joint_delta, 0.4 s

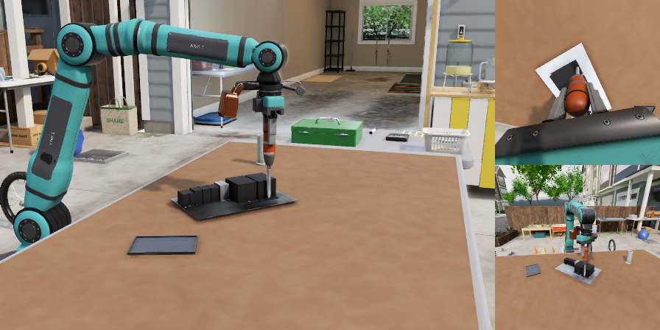R joints -2 14 84 0 82 153, 803 31 185, 0 0 -100, 49 -87 0, 35. Camera 1116 -1372 475, -25 94 -25, 97 26 0

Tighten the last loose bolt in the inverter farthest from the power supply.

R501499506500493499490
